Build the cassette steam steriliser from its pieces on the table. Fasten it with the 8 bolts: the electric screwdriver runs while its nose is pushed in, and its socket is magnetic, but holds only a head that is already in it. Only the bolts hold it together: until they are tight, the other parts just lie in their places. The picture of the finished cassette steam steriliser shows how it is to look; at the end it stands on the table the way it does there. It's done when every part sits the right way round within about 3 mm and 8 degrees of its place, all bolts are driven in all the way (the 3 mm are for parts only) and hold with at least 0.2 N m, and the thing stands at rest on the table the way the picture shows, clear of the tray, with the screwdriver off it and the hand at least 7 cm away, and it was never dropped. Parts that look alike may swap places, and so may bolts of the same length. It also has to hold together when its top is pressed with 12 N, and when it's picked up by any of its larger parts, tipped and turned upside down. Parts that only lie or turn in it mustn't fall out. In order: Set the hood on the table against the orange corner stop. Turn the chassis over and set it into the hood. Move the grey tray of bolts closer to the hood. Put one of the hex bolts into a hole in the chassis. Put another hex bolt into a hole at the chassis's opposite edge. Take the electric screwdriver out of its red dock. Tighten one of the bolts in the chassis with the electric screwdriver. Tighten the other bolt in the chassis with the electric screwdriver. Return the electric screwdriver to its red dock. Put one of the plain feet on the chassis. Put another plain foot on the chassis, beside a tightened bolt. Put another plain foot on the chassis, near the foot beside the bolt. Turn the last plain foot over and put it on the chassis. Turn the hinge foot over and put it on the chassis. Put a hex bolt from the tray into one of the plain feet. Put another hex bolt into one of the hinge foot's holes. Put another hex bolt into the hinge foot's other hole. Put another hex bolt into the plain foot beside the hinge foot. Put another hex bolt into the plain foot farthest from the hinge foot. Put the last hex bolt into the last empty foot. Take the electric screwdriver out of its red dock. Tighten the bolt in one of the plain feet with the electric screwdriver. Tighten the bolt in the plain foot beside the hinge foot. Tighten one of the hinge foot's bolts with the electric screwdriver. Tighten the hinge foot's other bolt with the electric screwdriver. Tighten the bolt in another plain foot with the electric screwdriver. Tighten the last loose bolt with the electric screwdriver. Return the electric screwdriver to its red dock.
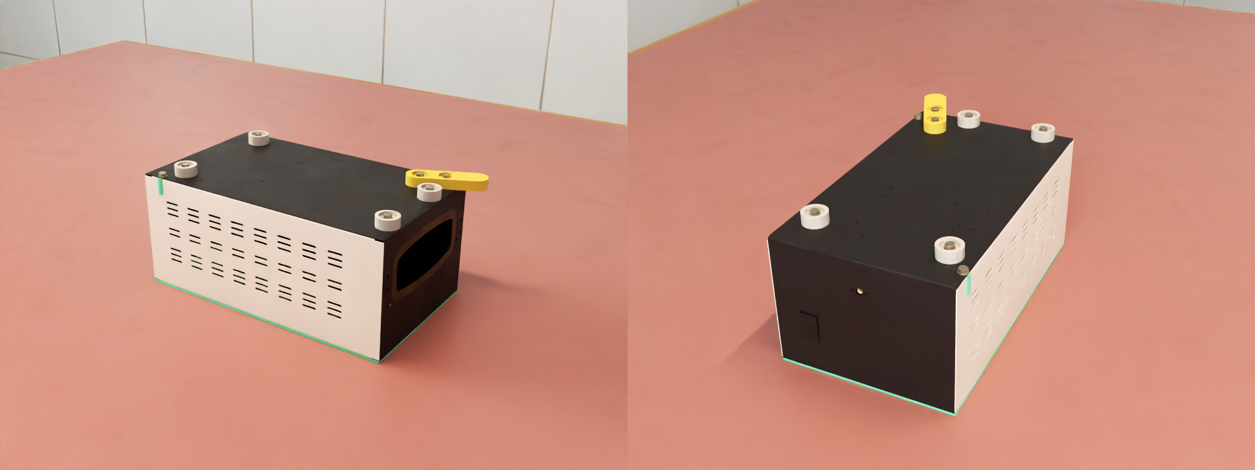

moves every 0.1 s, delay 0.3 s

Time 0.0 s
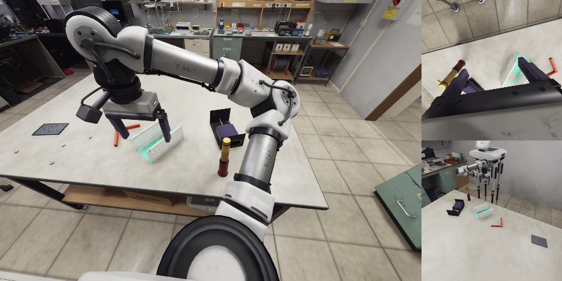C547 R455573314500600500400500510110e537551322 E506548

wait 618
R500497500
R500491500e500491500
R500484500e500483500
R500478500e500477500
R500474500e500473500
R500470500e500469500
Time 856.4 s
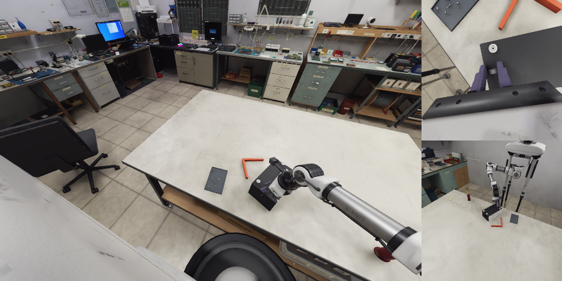C545 R559653323480596521572500569024e595563233 E525545

R501500500484500484500
R500501500487500487500
R500501500491500492500
R500500499495500496500
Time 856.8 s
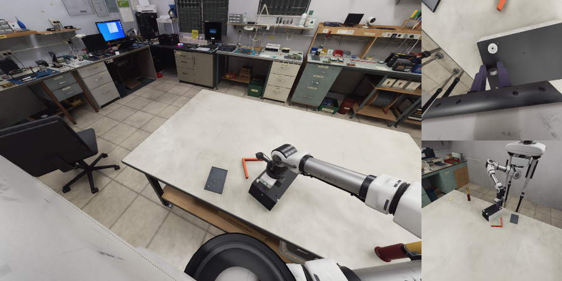C545 R560653323505600496572499569024e592553256 E525545

hold
R500500500
hold
hold
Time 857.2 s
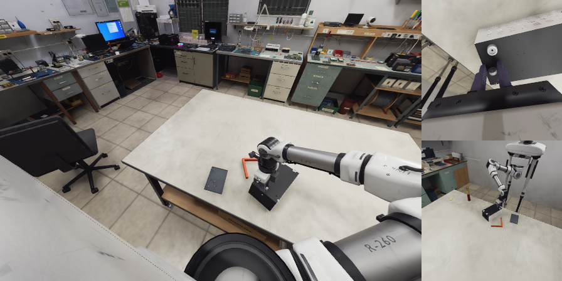C545 R559653323515598484572500569024e590551264 E525545

hold
hold
hold
hold
R500500500500500500493
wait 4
R500500500500500500493
hold
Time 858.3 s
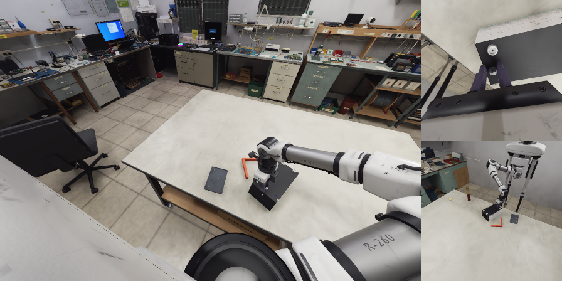C545 R559653323515598484572500569018e590551264 E525545

R500500500500500500493
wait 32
R500499500
R500497500
R500494500e502500498
R500491500e504504494
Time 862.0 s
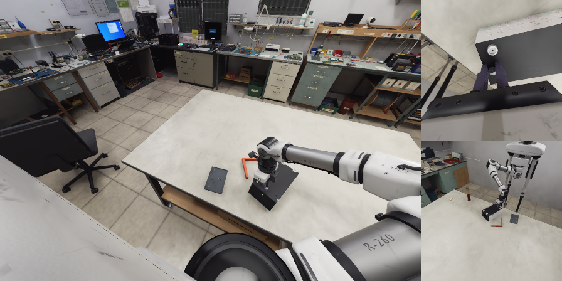C545 R559653323515598484572500569017e590551264 E525545

R501490500503500503500e507509482
R502490499507500507500
R504491498512501512500
R505494497517500517500
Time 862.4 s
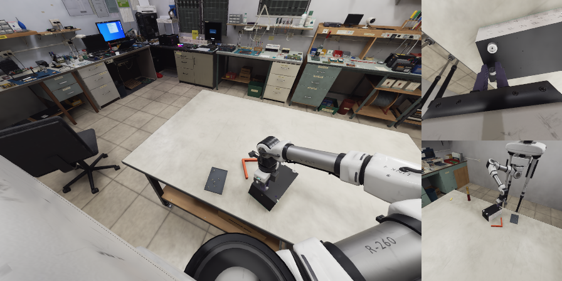C545 R559651323515598485572500569017e591554260 E525545

R506496496522500521500
R507497495524500523500e501545418
R508497495525500523500
R508498496525501523500
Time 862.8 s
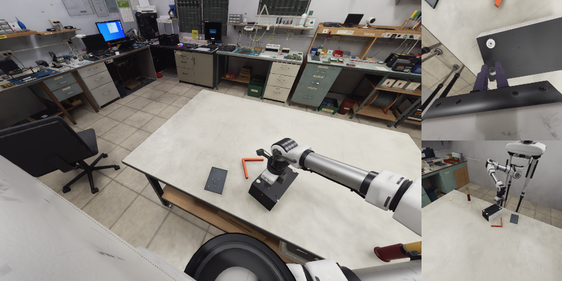C545 R561647322495600505572500569017e595561235 E525545

R508498496525501523500
R509499495525500523500
R509499494525500524500
R508500494525500523500
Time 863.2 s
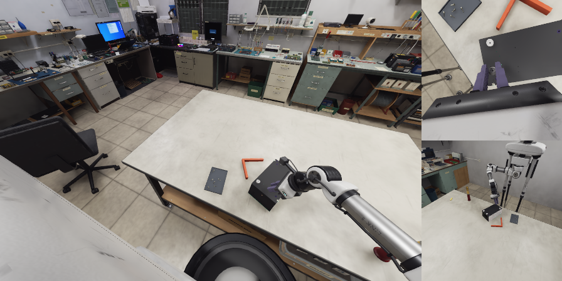C545 R565647320463584540573500569017e589587205 E525545

R507501495523499521500
R506502496519499518500
R505502497514500513500
R503502498509500509500
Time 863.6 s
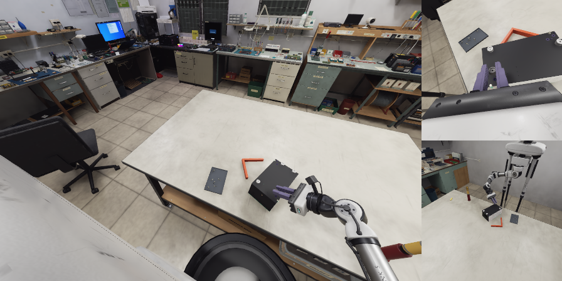C545 R569646318440547565573500568017e573618194 E525545

R501501499
R500500500501500501500
R500500500
hold
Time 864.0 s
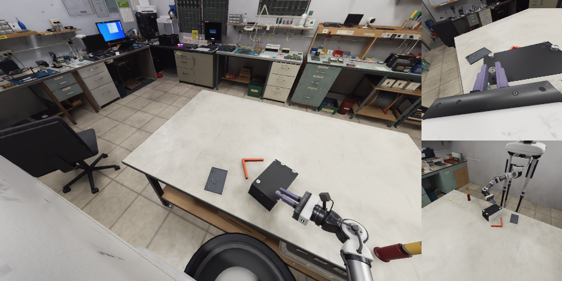C545 R570647316433522571573500569017e567629195 E525545

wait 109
R500501500
R500502500
R499503499
R499504499
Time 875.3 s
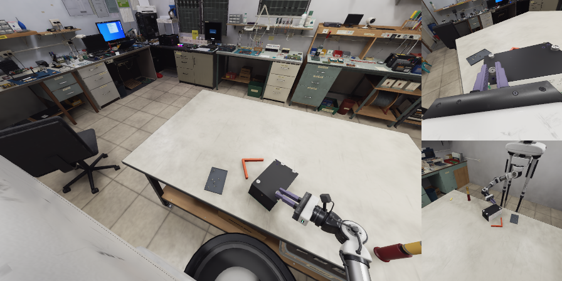C545 R570647316433522571573500569017e567629195 E525545

R499505499
R500506498
R500505498
R499505499
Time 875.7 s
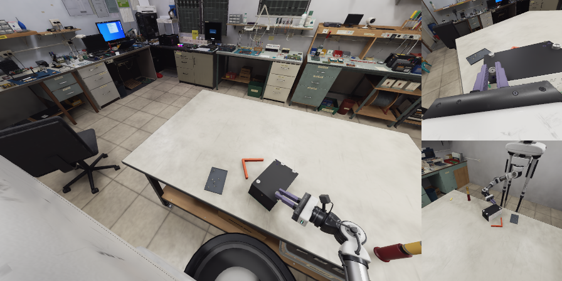C545 R570649316433522571573500569017e566629195 E525545

R499505500
R500504500
R500503500
R500503500
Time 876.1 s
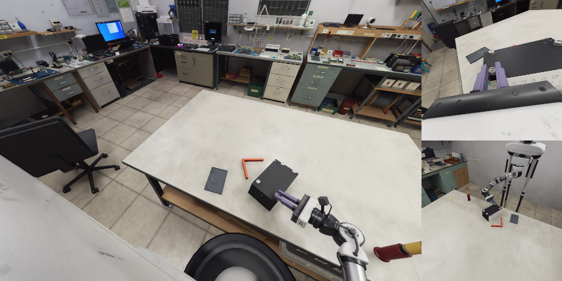C545 R570651316433522571573500569017e565630195 E525545

hold
R500501500
R500502500
hold
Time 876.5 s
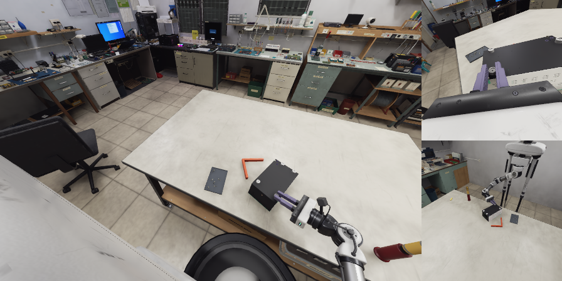C545 R570652316433522571573500569017e565631195 E525545

R500500500
hold
hold
hold
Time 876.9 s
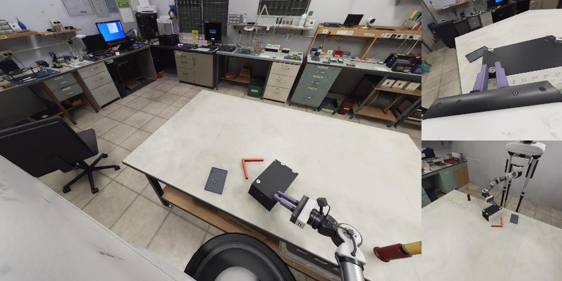C545 R570652316433522571573500569017e565631196 E525545

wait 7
R500500500500500500514
R500500500500500500507
hold
hold
hold
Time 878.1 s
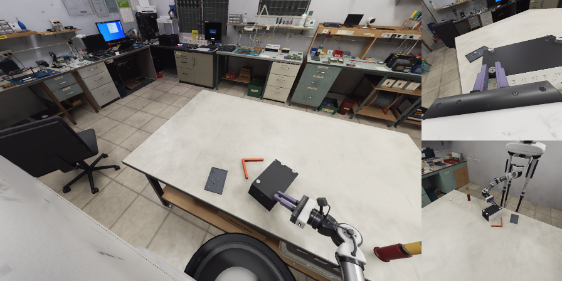C545 R570652315433522571573500569025e565631195 E525545

hold
hold
hold
hold
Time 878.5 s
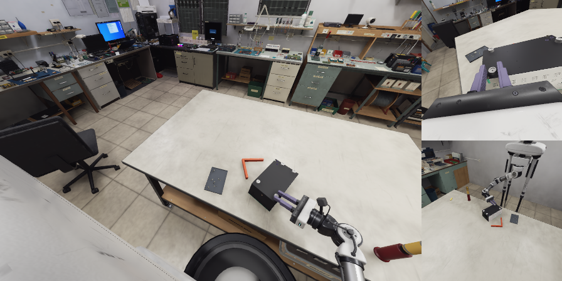C545 R570652315433522571573500569024e565631195 E525545

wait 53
R500499500
R500497500
R500494500
R500491500
R500483500
R500473500
R500458500
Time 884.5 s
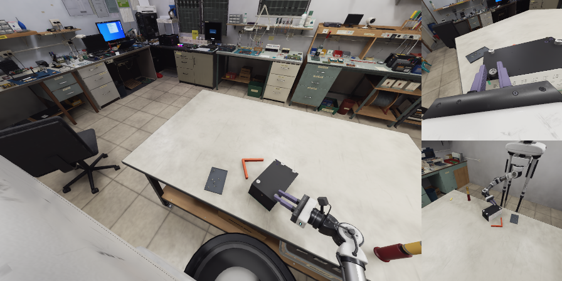C545 R570650315433522571573500569024e565630195 E525545

R500445500
R500439500
R500439500
R499452500
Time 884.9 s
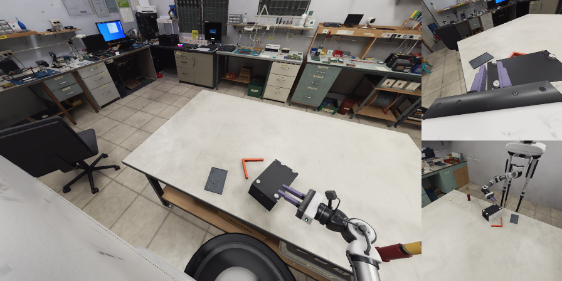C545 R570633316433523571573500569024e569623193 E525545

R499468500
R500484500
hold
R500499500
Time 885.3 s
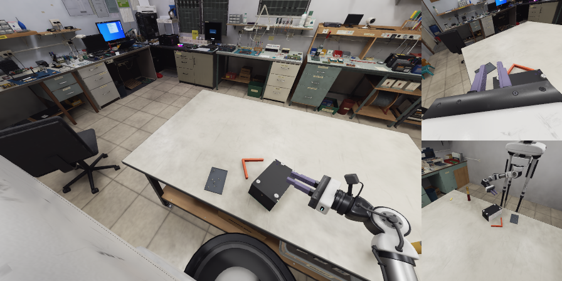C545 R570612316433523571573500569024e574614192 E525545

hold
hold
hold
hold
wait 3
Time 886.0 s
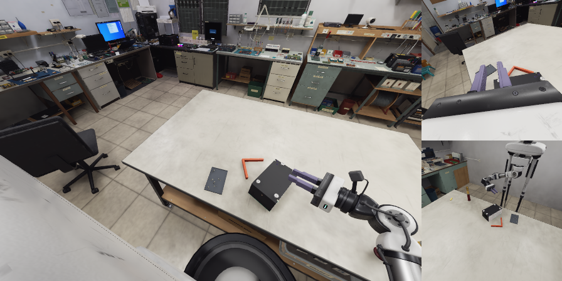C545 R570611315433522571573500569024e574614192 E525545

B501498500
B502493500
B504488500
B507482500
B509477500
B510472500
B512468500
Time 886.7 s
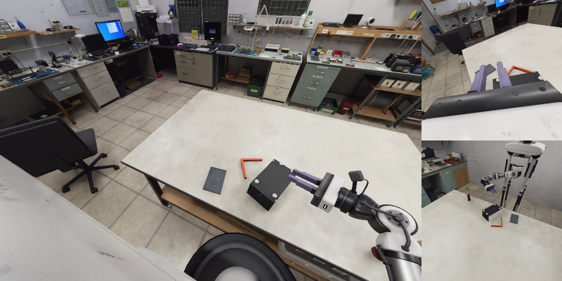C545 R570611316433522571573500569024e575614192 E525545

B513465500
B514462500
B515460499
B515458499
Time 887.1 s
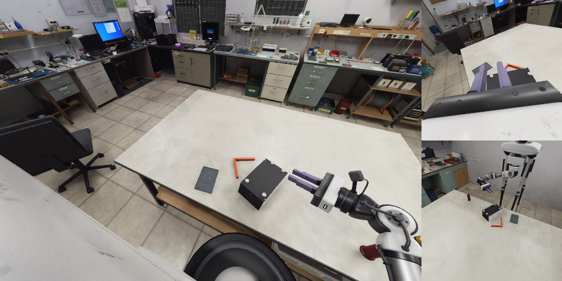C545 R570611316433522571573500569024e576614192 E525545

B516458500
B516458500
B515458500
B514460500
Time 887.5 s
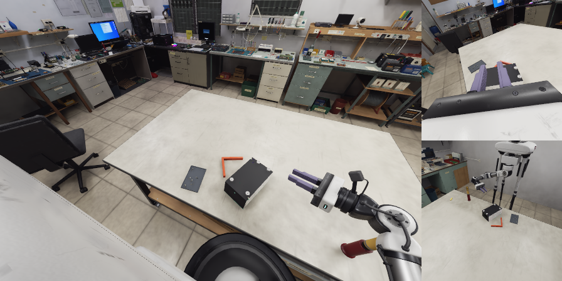C545 R570611315433522571573500569024e576614192 E525545

B514462500
B513465500
B512469500
R500500500 B510473500
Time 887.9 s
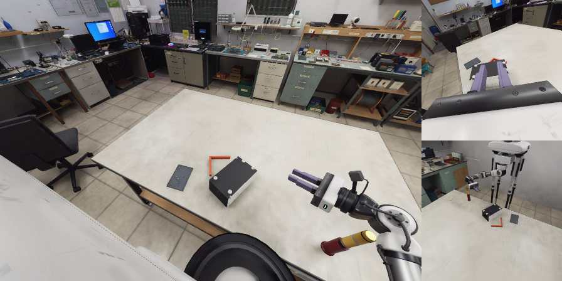C545 R570611316433522571573500569024e576614192 E525545

B508478500
B506483500
B504488500
B503494500
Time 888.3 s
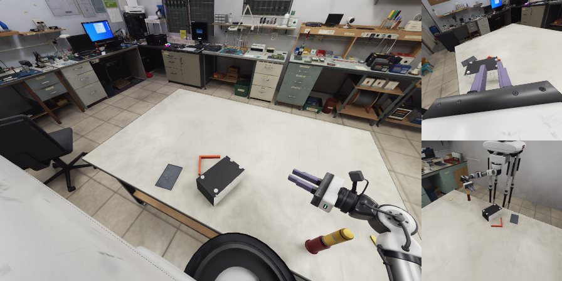C545 R570611316433522571573500569024e575614192 E525545

hold
hold
hold
hold
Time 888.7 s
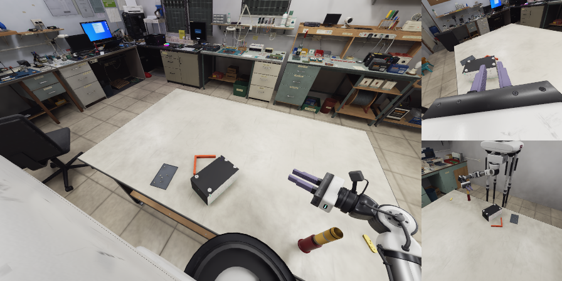C545 R570611316433522571573500569024e574614192 E525545

hold
hold
hold
hold
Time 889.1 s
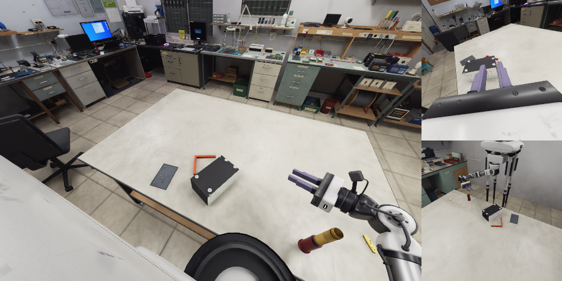C545 R570611316433522571573500569024e574614192 E525545

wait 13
E492500
E469501
E435503
E403504
E382505
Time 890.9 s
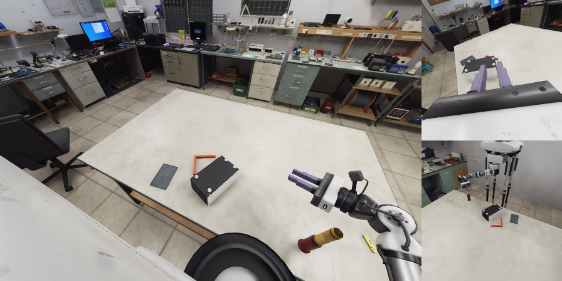C545 R568611317432522570572500570024e574614193 E524545

E380505
E395505
E427503
hold
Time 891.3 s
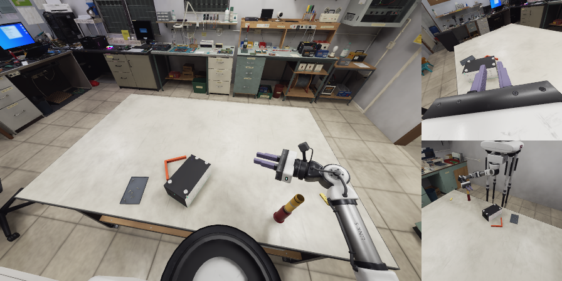C546 R527610337410522538539500592024e581614226 E501546

hold
hold
hold
hold
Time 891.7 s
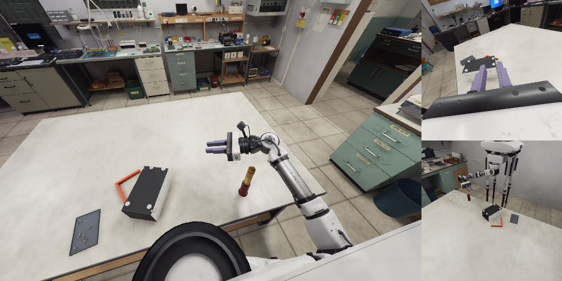C546 R492610340403522508509500600024e577613251 E484547

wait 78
R504501501500499499500
R510503503501498497540
R521506506503497493540
R531509510504495489540
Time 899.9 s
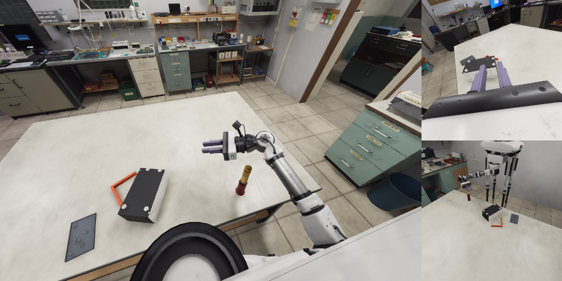C546 R491610340403523507507500600024e577613252 E483547

R540511514504493485540
R547512516505492483540
R550514517505491483535e505470521
R550515518505491483500
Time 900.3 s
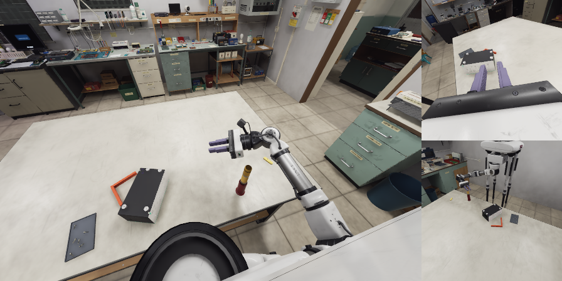C546 R501613343406534503501495600032e579606256 E483547

R550517518506491482500
R550518517506491482500
R550520517506492482500
R549521517505492482500
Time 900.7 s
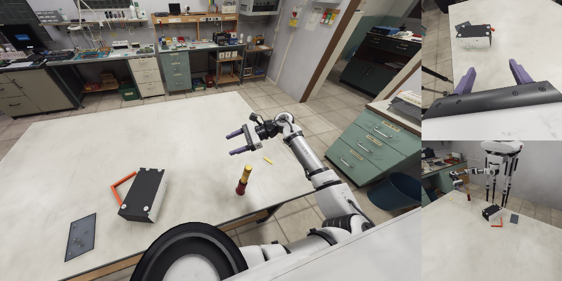C546 R523619351418556495486489598075e580594266 E483547

R548523517505491481500e495481520
R548526517506491481500
R547529516506491482500
R545533515506491482500
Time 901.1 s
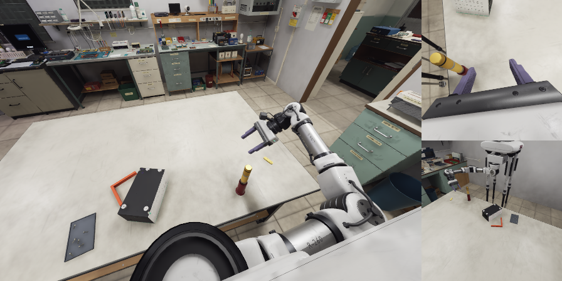C546 R544627358436576491471486595075e578587274 E483547

R543536515506491481500
R541538514506492481500
R537541513506492482500
R533544512506491482500
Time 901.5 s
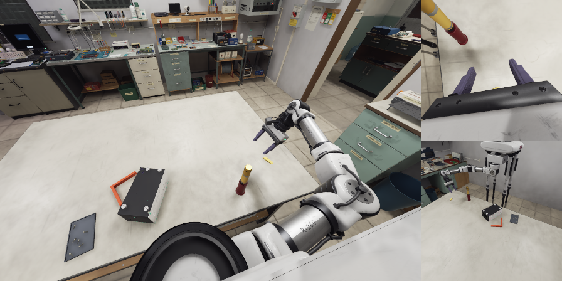C546 R564639365459591491455488588075e575585281 E483547

R528544510506492483500
R523541508505493484500
R515533506504494488500
R509522504503496492500
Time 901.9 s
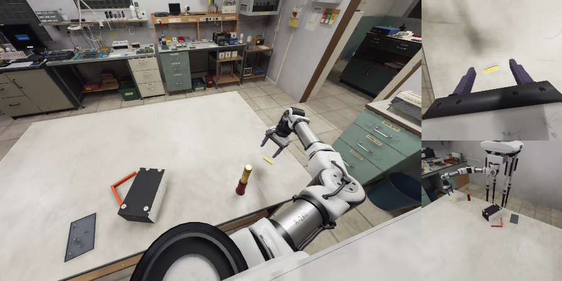C546 R579657370484599495442495581075e573588285 E483547

R505512502502498495500
R502505500501499498500
hold
hold
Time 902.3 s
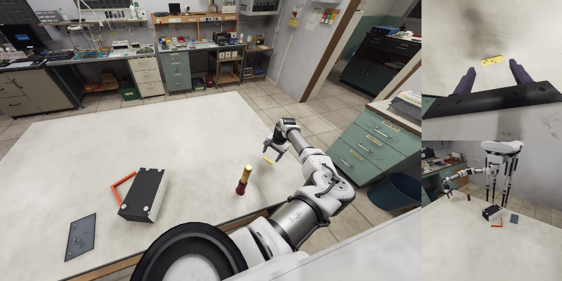C546 R585668372500600499436500576075e573591285 E483547

R499500501
hold
hold
hold
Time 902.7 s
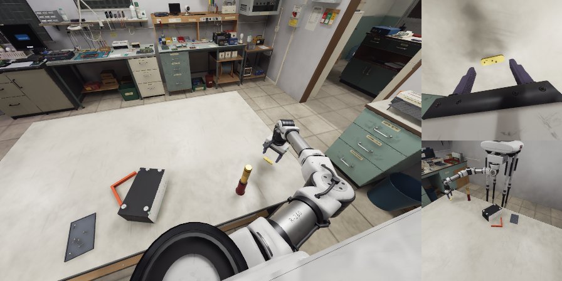C546 R585669373500600500435500576075e573591285 E483547

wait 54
R499503499
R498506498
R496511498
R495515498
R496515498
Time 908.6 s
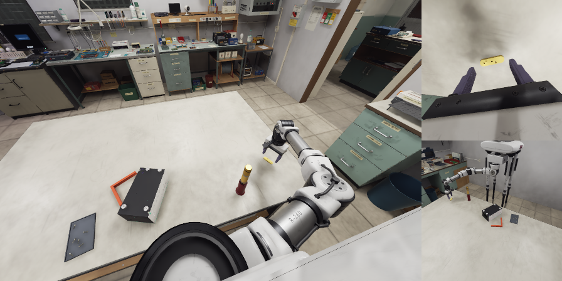C546 R585671372500600500435500576075e573592285 E483547

R499513499
R500510500
R499507500
R500504500
